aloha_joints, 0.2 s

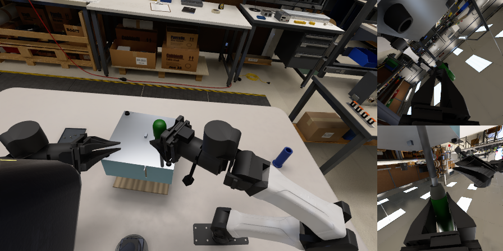R joints 65 -48 123 21 100 -4, 208 -59 1094, 57 82 -10, -82 56 -8, 29. L joints 38 -54 146 0 47 -56, 219 58 1044, 14 -99 -1, 57 7 82, 14. Camera -126 -86 1497, 70 -11 -71, -4 -99 12
[0.671, -0.945, 2.542, -0.007, 0.814, -0.969, 0.19, 1.132, -0.838, 2.150, 0.360, 1.741, -0.067, 0.39]

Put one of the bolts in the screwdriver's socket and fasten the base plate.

[0.635, -0.957, 2.527, 0.043, 0.841, -0.895, 0.19, 1.135, -0.877, 2.188, 0.328, 1.742, -0.070, 0.26]
